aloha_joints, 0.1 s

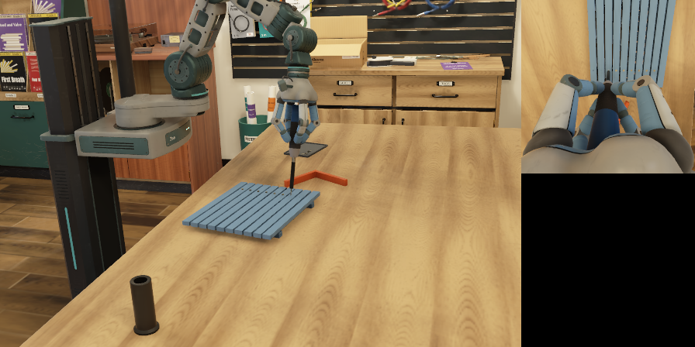R joints -14 20 20 108 22 49 -148, 575 -89 942, -3 -25 -97, -58 80 -18, 24, tips 0 -22 155, 20 0 155, 0 21 155, -21 0 155. Torso joints 597. Base. Camera 994 -1666 1400, -30 90 -32, 95 30 -5
[-0.245, 0.347, 0.356, 1.889, 0.390, 0.862, -2.586, 0.15, 0.000, -0.022, 0.155, 0.020, 0.000, 0.155, 0.000, 0.021, 0.155, -0.021, 0.000, 0.155, 0.597, 0.000, 0.000, 0.000]

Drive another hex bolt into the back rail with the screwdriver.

[-0.245, 0.348, 0.358, 1.893, 0.386, 0.856, -2.582, 0.06, -0.001, -0.003, 0.145, -0.007, -0.001, 0.138, -0.006, -0.011, 0.134, 0.013, 0.000, 0.131, 0.598, 0.000, 0.000, 0.000]
